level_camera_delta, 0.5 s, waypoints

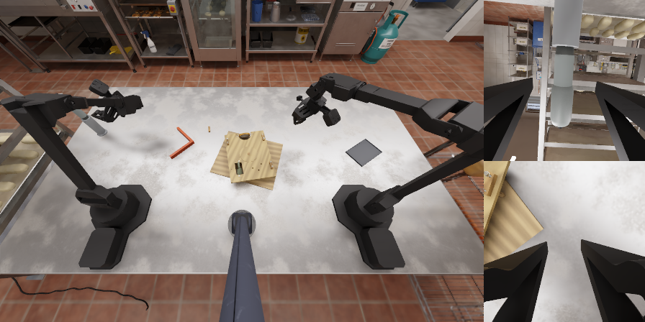R 241 510 490, -11 99 13, 77 1 64, 30. L -638 500 546, -98 21 -1, 1 2 -100, 56. Head 0 60. Camera 1412, 0 87 50, 100 0 0

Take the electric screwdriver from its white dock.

R500500500 L462503500497501504500
